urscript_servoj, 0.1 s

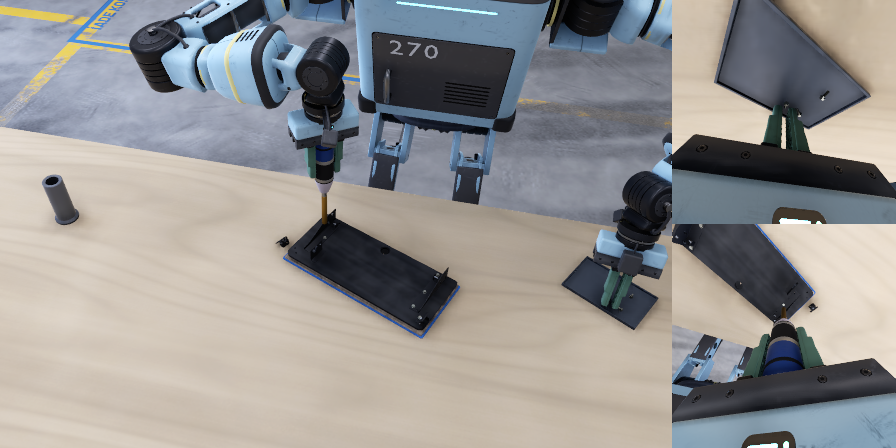R joints 94 45 -73 133 -96 102 -128, 350 -168 204, -1 0 -100, 56 -83 0, 35. L joints 88 81 -107 123 40 -45 56, 382 381 21, 37 -6 -93, 14 99 0, 7. Torso joints 448. Base. Camera 1185 43 959, -67 -15 -72, -23 97 1
servoj([1.6371, 0.7804, -1.2731, 2.3147, -1.6775, 1.7785, -2.2426]) # right
rq_move(174) # right
servoj([1.5368, 1.4061, -1.8758, 2.1467, 0.7042, -0.7779, 0.9792]) # left
rq_move(238) # left
set_torso([0.448])
set_base([0.000, 0.000, 0.0000])

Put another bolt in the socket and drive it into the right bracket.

servoj([1.6385, 0.7801, -1.2717, 2.3152, -1.6751, 1.7797, -2.2418]) # right
rq_move(197) # right
servoj([1.5342, 1.4043, -1.8762, 2.1443, 0.7016, -0.7758, 0.9810]) # left
rq_move(235) # left
